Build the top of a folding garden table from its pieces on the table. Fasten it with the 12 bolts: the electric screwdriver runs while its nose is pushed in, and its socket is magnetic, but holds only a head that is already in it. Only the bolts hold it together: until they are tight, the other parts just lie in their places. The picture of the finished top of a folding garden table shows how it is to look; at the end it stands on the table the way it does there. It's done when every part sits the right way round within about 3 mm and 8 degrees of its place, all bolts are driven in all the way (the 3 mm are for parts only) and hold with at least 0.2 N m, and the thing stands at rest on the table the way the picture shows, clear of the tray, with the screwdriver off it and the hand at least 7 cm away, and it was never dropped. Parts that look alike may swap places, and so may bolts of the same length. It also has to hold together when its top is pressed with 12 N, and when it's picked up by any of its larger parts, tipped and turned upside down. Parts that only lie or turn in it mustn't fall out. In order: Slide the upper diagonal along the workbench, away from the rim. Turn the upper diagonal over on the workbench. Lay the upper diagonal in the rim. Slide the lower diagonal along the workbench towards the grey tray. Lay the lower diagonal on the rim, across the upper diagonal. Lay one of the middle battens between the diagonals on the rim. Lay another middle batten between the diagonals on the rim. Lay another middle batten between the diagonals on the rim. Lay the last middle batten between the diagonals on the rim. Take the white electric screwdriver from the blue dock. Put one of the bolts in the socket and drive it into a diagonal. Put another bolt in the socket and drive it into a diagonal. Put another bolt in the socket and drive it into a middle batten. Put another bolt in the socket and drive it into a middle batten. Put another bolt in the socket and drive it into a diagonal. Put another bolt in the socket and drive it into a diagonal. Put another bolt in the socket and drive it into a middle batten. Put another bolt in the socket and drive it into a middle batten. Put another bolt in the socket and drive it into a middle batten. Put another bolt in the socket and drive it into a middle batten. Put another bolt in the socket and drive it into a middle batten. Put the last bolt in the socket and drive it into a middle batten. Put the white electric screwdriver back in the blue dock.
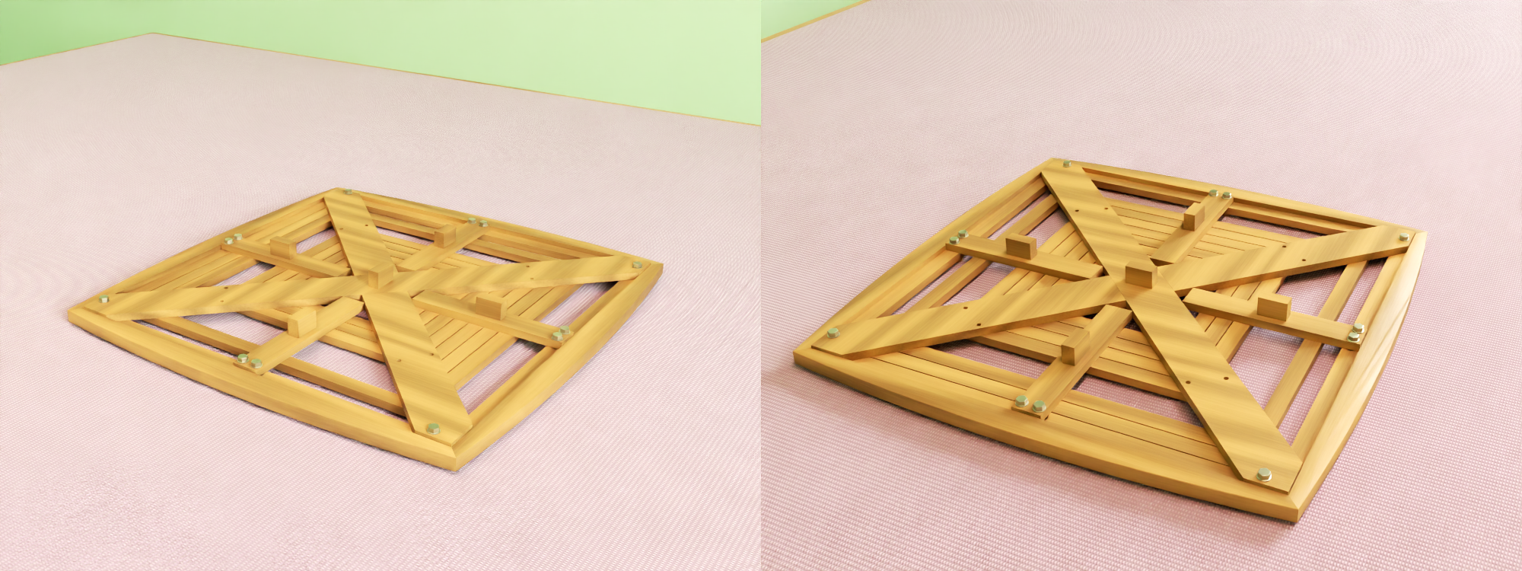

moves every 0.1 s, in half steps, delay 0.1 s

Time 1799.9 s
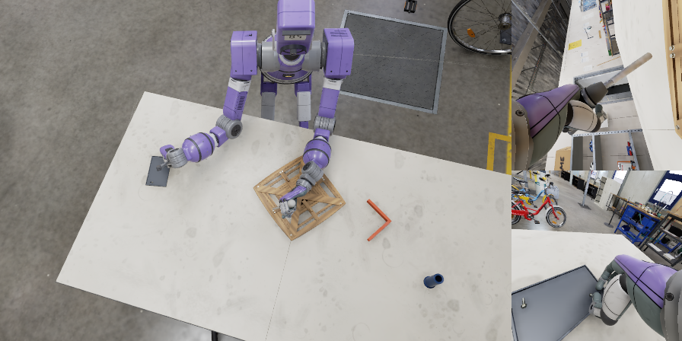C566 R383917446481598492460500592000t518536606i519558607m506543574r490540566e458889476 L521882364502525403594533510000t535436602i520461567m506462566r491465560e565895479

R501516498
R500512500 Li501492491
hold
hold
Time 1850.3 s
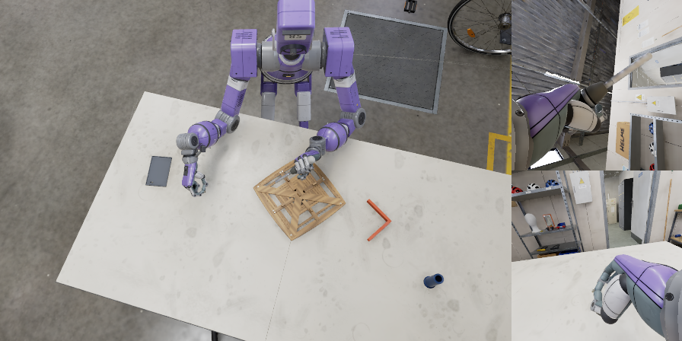C566 R436886397555574461447495415000t518540605i519553607m506545563r489543556e455895487 L536846392511485402569572497000t535436602i520461567m506462566r490465560e598896488

R565510509497464488500 L474512508523488498500
R565510507497462488500 L473514505523488498500
R567512508499462488500 L473514505524488500500
R567510508499462488500 L472510507525488503500
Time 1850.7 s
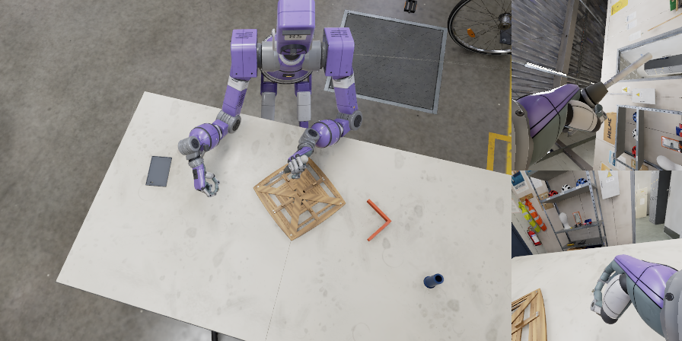C566 R452888399571567479474497403000t518540605i519553607m506545563r489543556e456895487 L530849394521502402569571516000t535436602i520462567m505462566r490465560e592896485

R564510506501464489500t501504499 L474510508523488502500r500492494
R564510504502462487500e494492490 L475508506523488502500
R563510503502464487500 L478508505522488504500e465494477
R559510506502466490500 L478508505521490503500
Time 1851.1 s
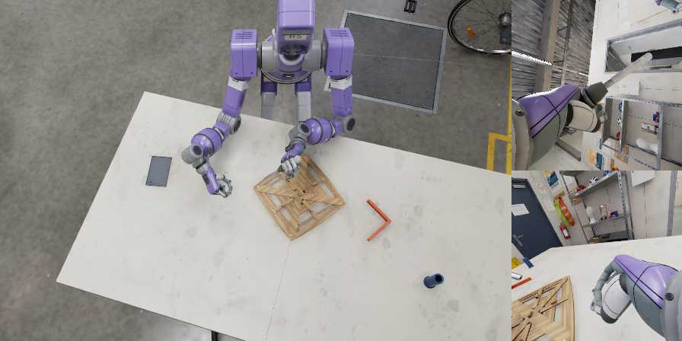C566 R466890401579561500500499400000t518541606i519553607m506545563r489543556e456894485 L525852395529518406566568533000t535436602i520461567m505462566r491465560e584896481

R553508505503472493500 L482506505516492503500
R538506505503480495500 L487504505512494503500
R519504502
hold
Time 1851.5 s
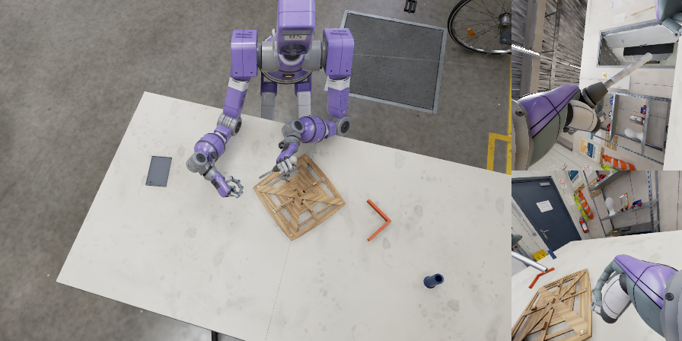C566 R474891402581557513515500401000t518541606i519553607m506545563r489543556e458893482 L522853396533526409563566541000t535436602i520461567m505462566r491465560e579895479

R500500500
hold
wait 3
Lr499493494e519486483
Le541466460
